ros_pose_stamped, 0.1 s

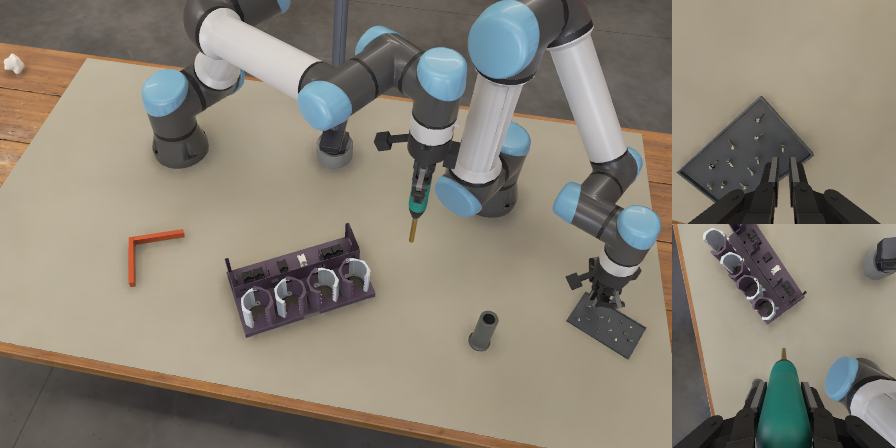R 360 239 1111, -1 0 -100, -100 8 1, 36. L 346 671 808, -3 7 -100, -93 -36 0, 10. Camera 1122 219 2011, -58 -11 -81, -19 98 0
right_pose: {position: {x: 0.3603, y: 0.2387, z: 1.1113}, orientation: {x: 0.677, y: -0.736, z: -0.001, w: 0.003}}
right_gripper: {position: 0.0361}
left_pose: {position: {x: 0.3462, y: 0.6706, z: 0.8076}, orientation: {x: -0.824, y: 0.565, z: 0.031, w: 0.022}}
left_gripper: {position: 0.0103}

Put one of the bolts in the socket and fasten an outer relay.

right_pose: {position: {x: 0.3603, y: 0.2388, z: 1.1125}, orientation: {x: 0.676, y: -0.736, z: -0.001, w: 0.003}}
right_gripper: {position: 0.0263}
left_pose: {position: {x: 0.3462, y: 0.6706, z: 0.8022}, orientation: {x: -0.823, y: 0.566, z: 0.032, w: 0.021}}
left_gripper: {position: 0.0098}
